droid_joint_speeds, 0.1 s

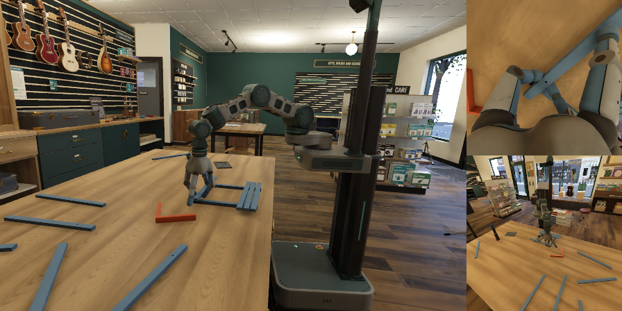R joints -34 2 64 62 1 55 -141, 629 352 30, 0 -1 -100, -99 15 0, 18, tips 0 -18 157, 115 0 146, 0 19 158, -112 0 148. Torso joints 594. Base. Camera 474 1295 398, 2 -98 -21, -100 -3 4

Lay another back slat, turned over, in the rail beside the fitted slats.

[0.01, -0.01, -0.17, 0.06, 0.00, 0.10, 0.00, 0.98, 0.000, 0.000, 0.000, 0.000, 0.000, 0.000, 0.000, 0.000, 0.000, 0.000, 0.000, 0.000, 0.000, 0.000, 0.000, 0.00]
